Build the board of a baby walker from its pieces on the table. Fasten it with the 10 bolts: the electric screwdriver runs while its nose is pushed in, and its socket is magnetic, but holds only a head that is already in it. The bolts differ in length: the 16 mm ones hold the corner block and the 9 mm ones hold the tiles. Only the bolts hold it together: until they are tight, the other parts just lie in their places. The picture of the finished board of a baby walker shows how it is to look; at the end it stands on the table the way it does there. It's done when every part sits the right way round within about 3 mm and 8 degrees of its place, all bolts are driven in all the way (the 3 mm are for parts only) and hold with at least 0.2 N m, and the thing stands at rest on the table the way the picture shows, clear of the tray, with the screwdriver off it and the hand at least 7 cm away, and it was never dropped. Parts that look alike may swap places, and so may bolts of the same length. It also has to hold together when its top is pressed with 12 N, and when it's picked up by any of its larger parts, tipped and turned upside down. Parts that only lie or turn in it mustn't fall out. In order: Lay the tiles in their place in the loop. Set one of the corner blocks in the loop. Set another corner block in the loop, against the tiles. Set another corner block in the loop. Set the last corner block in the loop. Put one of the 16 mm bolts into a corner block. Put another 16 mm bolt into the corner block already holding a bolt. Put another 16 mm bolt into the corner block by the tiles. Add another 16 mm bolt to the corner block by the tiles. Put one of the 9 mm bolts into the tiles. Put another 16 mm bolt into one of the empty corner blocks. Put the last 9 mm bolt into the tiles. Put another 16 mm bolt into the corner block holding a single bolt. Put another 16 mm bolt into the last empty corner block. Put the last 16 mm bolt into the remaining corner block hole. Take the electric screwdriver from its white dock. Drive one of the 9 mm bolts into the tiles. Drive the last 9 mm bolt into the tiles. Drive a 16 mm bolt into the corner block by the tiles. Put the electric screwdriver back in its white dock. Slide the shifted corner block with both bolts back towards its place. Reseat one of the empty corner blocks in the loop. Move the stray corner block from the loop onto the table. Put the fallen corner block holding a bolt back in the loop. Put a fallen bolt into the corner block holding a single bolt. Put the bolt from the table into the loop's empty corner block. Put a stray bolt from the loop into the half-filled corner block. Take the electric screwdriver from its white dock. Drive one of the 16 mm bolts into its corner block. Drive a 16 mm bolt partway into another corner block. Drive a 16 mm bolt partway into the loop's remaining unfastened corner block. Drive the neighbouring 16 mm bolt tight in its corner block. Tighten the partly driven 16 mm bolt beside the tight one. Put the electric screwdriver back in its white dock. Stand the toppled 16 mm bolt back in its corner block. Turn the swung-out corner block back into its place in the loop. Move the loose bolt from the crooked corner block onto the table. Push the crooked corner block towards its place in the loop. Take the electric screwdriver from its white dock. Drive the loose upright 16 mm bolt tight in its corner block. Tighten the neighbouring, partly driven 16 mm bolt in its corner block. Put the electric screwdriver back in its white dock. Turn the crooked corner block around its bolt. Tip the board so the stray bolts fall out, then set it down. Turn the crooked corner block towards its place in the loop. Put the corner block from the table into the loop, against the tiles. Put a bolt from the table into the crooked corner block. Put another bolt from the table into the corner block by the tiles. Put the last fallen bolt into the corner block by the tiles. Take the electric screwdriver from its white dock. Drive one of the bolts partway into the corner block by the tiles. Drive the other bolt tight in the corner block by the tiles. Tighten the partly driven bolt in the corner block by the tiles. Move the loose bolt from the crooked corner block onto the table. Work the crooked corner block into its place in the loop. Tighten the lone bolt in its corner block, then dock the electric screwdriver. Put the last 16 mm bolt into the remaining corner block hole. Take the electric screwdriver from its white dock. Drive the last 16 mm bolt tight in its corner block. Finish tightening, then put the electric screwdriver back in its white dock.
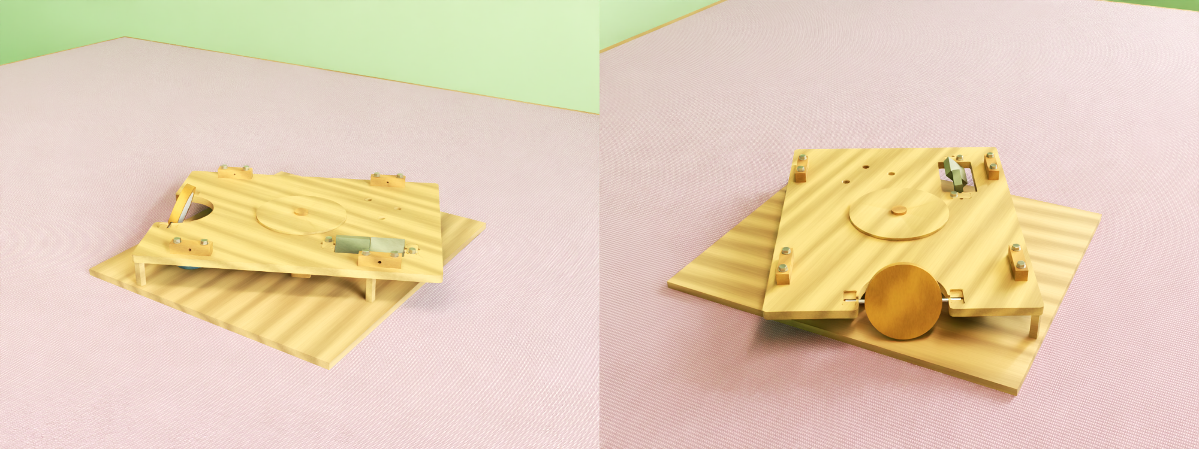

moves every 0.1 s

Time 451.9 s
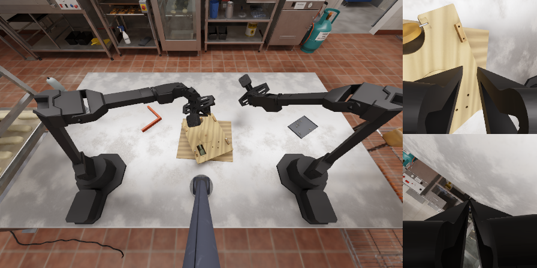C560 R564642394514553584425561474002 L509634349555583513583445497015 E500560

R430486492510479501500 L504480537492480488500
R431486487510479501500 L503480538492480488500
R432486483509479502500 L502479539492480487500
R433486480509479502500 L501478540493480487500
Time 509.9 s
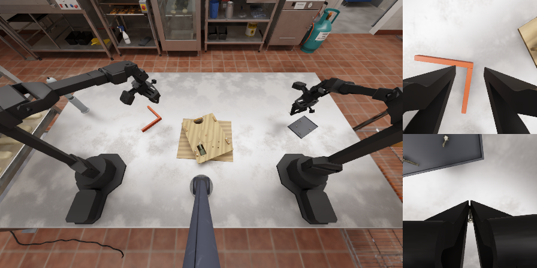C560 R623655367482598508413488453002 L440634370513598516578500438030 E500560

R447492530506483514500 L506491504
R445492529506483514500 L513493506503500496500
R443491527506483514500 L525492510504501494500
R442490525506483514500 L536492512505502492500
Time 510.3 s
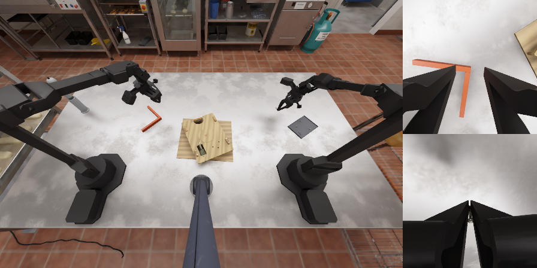C560 R606655375466594507426478436002 L443634371516597518578499437030 E500560

R441489523507483514500 L548489514507502490500
R441489521507483515500 L557486514508502488485
R440488519507483515500 L563485513508503486500
R439488517507484515500 L566483511508503485500
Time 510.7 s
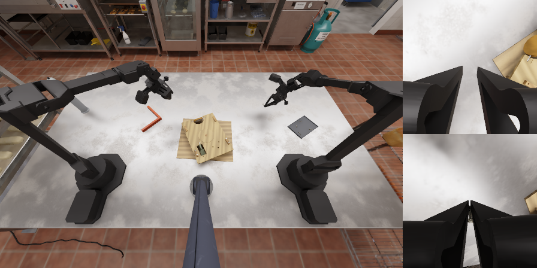C560 R587653380451587504445473421002 L460633374527594523576494435015 E500560

R438486515508484516500 L566482510507503485500
R438485513508484516500 L567482509507502484500
R437483510508484516500 L568481506507503484500
R436482508508485516500 L570481503506502484500
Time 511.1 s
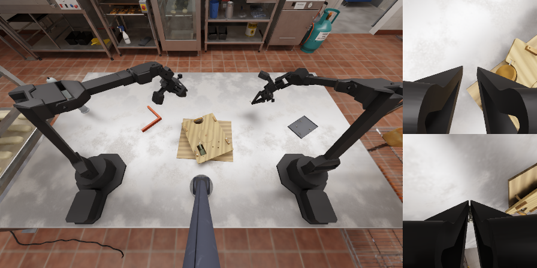C560 R568651382437577500465471411002 L480630377541587528573487433015 E500560

R435481505508485517500 L570480500506503484500
R436481503509485517500 L569481497505503484500
R437480501509485518500 L566483496505503484500
R438480500509486518500 L561487496504502485500
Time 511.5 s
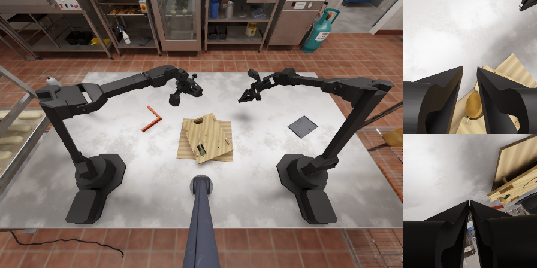C560 R548647382425565494486475404002 L500628376554579529568480430015 E500560

R437479498509487518500 L551491498503501488500
R436478496509487518500 L540495501503501491500
R436478493509487519500 L528497504
R438478491509488519500 L519497506
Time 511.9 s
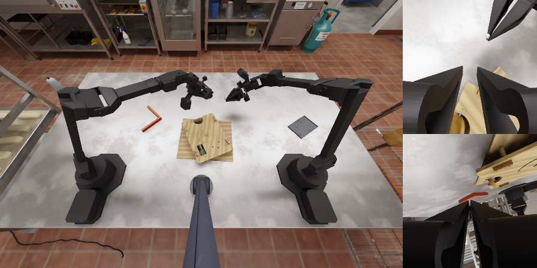C560 R529643380415551487505483402002 L512630375560575530566476428015 E500560

R446479491508490517500 L512494506
R455480492506492515500 L508491504
R466482495505494512500
R475484497504496510500
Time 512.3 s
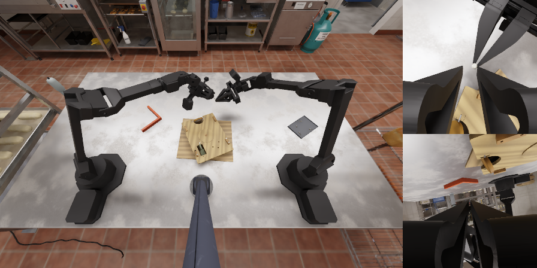C560 R516640376410540481516490402002 L513631376560574530566476429015 E500560

R484486500
hold
R495489503502499503500
hold
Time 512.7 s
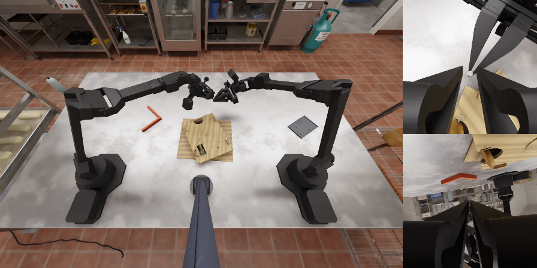C560 R513639376409537480518492402002 L513631376560574530566476429015 E500560

R497490503
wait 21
L503490502
L503491503
L504492502
L505494501
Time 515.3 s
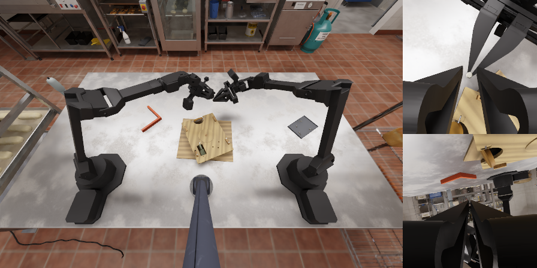C560 R513639376409537480518492402002 L514631376560574530566476429015 E500560

L505493501
L505493501
L505492501
L506491502
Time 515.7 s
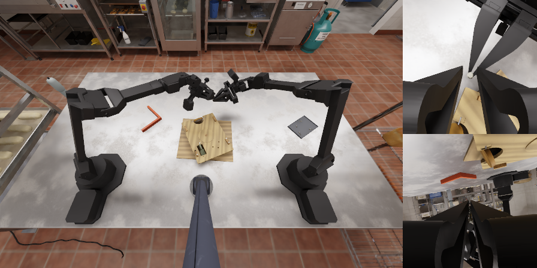C560 R513639376409537480518492402002 L514633376560574530566476429015 E500560

hold
L505488501502500497485
hold
hold
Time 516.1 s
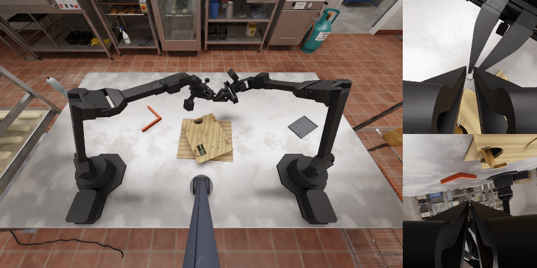C560 R513639376409537480518492402002 L514633376560574530566476429006 E500560

L503488501
hold
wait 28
R498491502502500502514
R498489501502500502509 L502485501
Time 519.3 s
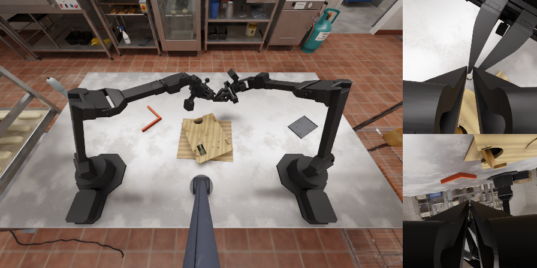C560 R513639376409537480518492402007 L514633377560574530566476429006 E500560

R498487501 L501482501502500497500
R499486501
R500485501
R505482501503500502500
R513479502504500501500 L501481501
R527479505508499500500 L498476498
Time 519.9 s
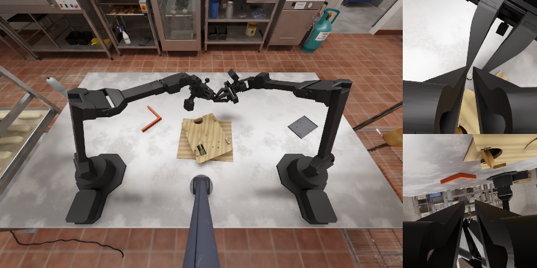C560 R514639376410537480519492402011 L514633377560574530566476429006 E500560

R539480509512499498500 L495471495503501497500
R549486512517498494500 L495471488504504499500
R555493513520497491500 L499473481506508502500
R556498510522496489500 L506486474507512505500
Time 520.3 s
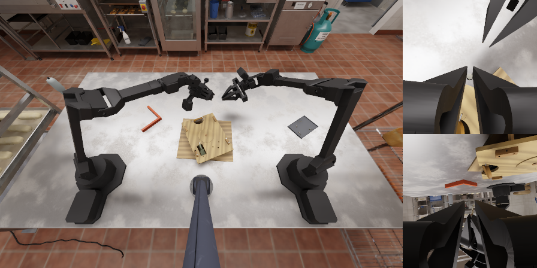C560 R527639379413546483521504402011 L513632375559575530564478427006 E500560

R555501506523495488500 L513500469507515508500
R554502504522494487500 L516506467507517509500
R554503502522493487500 L517513467507517510500
R556503501521492486500 L515520470507516510500
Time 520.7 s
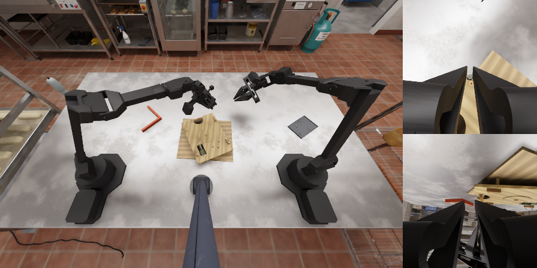C560 R545643380421561489529521407011 L517636365555580524552490415006 E500560

R558503500521492486500 L512522473507514509500
R559503498520491485500 L509520480505510506500
R560503497520491485500 L506518488504507504500
R560502494518490484500 L503514495
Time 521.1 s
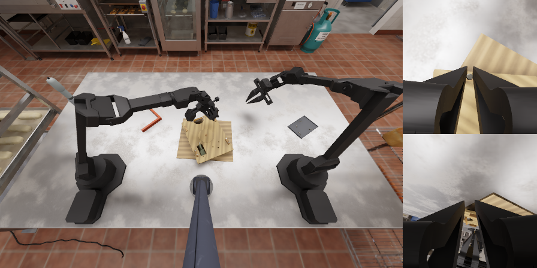C560 R564648380433574495544533416011 L520645357550584521541499409006 E500560

R561501493518489484500 L502509499
R561500492516488483500 L502504500
R560499491516487483500
R560499489514487482500
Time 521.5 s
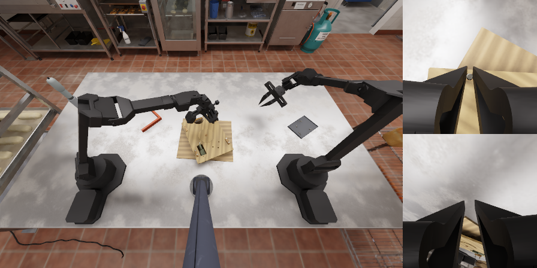C560 R583651377448586500561536429011 L520649357550584522540500408006 E500560

R560498487514486482500
R560498485512486482500
R560498483511485482500
R559498482510485482500
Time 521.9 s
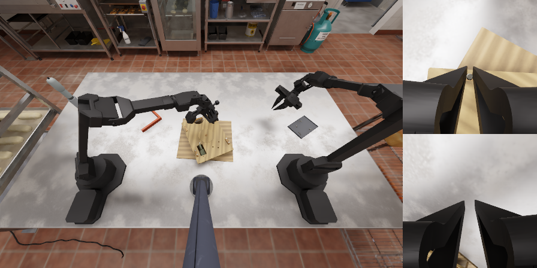C560 R602653372465594503578530445011 L520649357550584522540500408006 E500560

R558498480509484482500
R556497478508484481500
R554497476506484481500
R552499475505484481500
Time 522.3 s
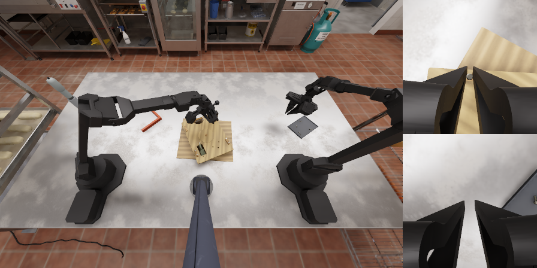C560 R620654365484599505591517462011 L520649357550584522540500408006 E500560

R549503474503484482500
R541510477502486485500
R531516482500489489500
R519517489
